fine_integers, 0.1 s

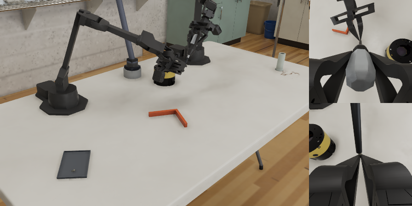R 364 -22 127, -2 68 -73, 100 4 1, 2. L 357 80 249, 3 -58 -81, -95 22 -20, 33. Camera 1310 -1138 703, -63 63 -45, 70 71 2
36424,-2223,12692,-17414,-18245,-6977,187,35699,7963,24912,16153,-21746,7272,3308

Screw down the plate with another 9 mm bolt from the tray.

36411,-2201,12704,-17408,-18235,-6967,0,35763,8029,24889,13927,-23745,7871,2867
